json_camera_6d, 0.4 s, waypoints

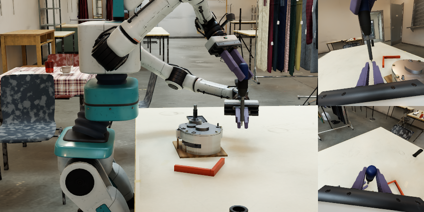R 294 -103 1578, 48 80 -36, -74 15 -65, 34. L 297 64 1640, -13 41 -90, -99 -2 13, 13. Base. Camera 519, -1 -98 -21
{"right": {"position": [0.294, -0.103, 1.578], "rotation": [0.469, -0.582, -0.664, -0.742, 0.149, -0.654], "gripper": 0.034}, "left": {"position": [0.297, 0.064, 1.640], "rotation": [-0.035, -0.912, -0.408, -0.992, -0.020, 0.128], "gripper": 0.013}, "base": [0.000, 0.000, 0.000]}

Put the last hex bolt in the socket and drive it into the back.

{"right": {"position": [0.246, -0.120, 1.572], "rotation": [0.469, -0.583, -0.664, -0.742, 0.148, -0.654], "gripper": 0.024}, "left": {"position": [0.302, 0.015, 1.671], "rotation": [-0.035, -0.912, -0.409, -0.991, -0.020, 0.129], "gripper": 0.020}, "base": [0.000, 0.000, 0.000]}
